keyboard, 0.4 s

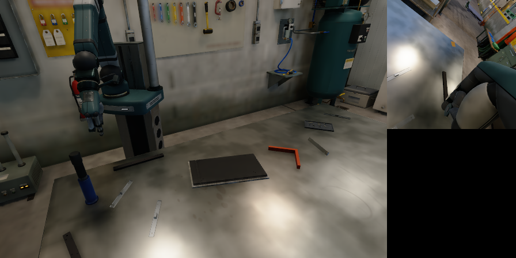R -329 318 613, 1 100 1, 18 0 -98, 0, tips 21 44 80, 17 48 125, 6 44 74. Base. Camera 600, -2 47 88, 100 5 0

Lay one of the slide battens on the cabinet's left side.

> a2 r1 s1 B 0 0 14.4
